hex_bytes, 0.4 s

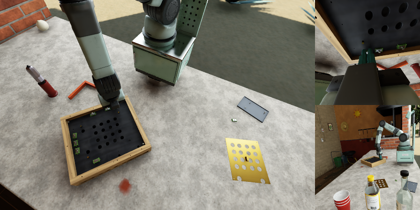R -165 577 362, -10 97 21, -90 0 -44, 6. Camera 644, 5 84 54, 100 -6 0

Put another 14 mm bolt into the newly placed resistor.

8387FF8207F85FD803FFC
